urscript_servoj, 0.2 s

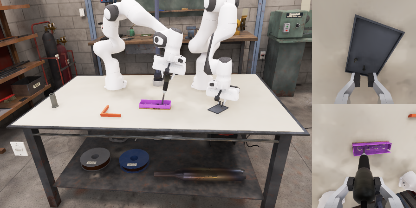R joints 44 23 11 102 -12 66 -116, 442 117 220, -1 -21 -98, -7 -97 21, 35. L joints -36 17 13 157 -31 8 -18, 420 456 36, 0 0 -100, -44 -90 0, 14. Camera 1770 240 674, -89 -14 -43, -13 99 -5
servoj([0.7623, 0.4087, 0.1866, 1.7819, -0.2118, 1.1460, -2.0239]) # right
rq_move(143) # right
servoj([-0.6213, 0.2913, 0.2325, 2.7417, -0.5440, 0.1319, -0.3183]) # left
rq_move(211) # left

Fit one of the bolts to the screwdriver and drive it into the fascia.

servoj([0.7614, 0.4014, 0.1889, 1.7912, -0.2084, 1.1387, -2.0230]) # right
rq_move(254) # right
servoj([-0.6228, 0.2912, 0.2339, 2.7418, -0.5429, 0.1322, -0.3195]) # left
